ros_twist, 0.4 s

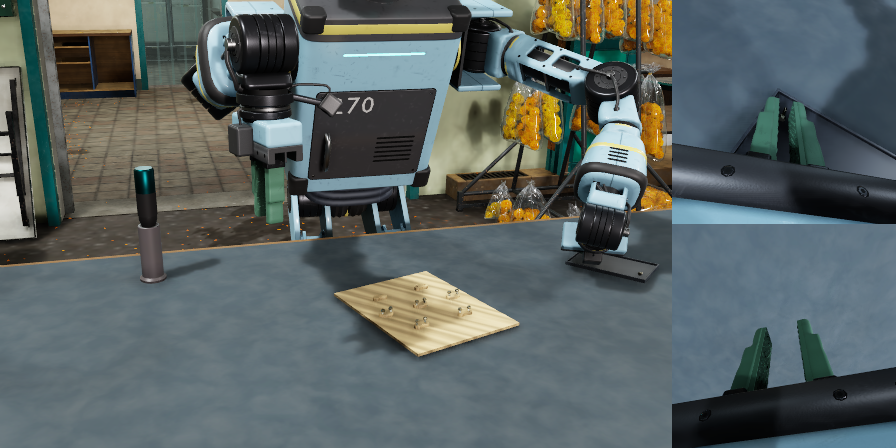R 681 -320 238, 1 0 -100, 96 27 1, 26. L 403 356 20, -74 44 -50, 51 86 0, 11. Base. Camera 1534 -445 513, -92 23 -32, 24 97 0

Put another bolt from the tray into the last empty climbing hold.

right_twist: {linear: {x: 0.000, y: 0.000, z: 0.000}, angular: {x: 0.00, y: 0.00, z: 0.00}}
right_gripper: {position: 0.026}
left_twist: {linear: {x: -0.001, y: 0.000, z: -0.008}, angular: {x: 0.00, y: 0.00, z: 0.00}}
left_gripper: {position: 0.008}
cmd_vel: {linear: {x: 0.000, y: 0.000}, angular: {z: 0.000}}
